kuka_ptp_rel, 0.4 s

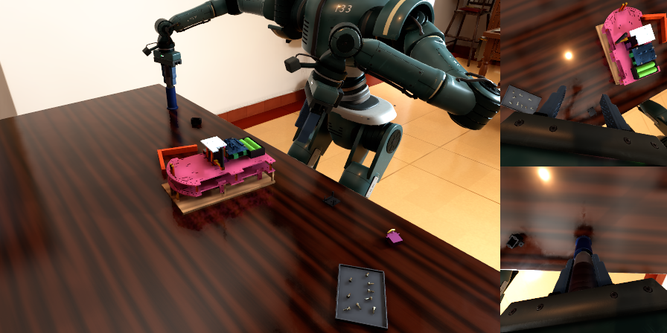R joints 93 95 -108 82 -88 75 -28, 320 -623 118, 0 0 -100, 25 -97 0, 32. L joints 58 59 -42 118 -99 94 9, 445 244 258, 26 -22 -94, -65 -76 0, 64. Torso joints 395. Base. Camera 1030 791 634, -54 -67 -51, -78 62 0

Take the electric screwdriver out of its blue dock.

R: PTP_REL {A1 2.11, A2 1.60, A3 5.76, A4 1.78, A5 -1.65, A6 7.71, A7 0.44}
R: GRIP(0.2)
L: PTP_REL {A1 -0.04, A2 0.06, A3 0.02, A4 0.02, A5 0.02, A6 -0.05, A7 -0.03}
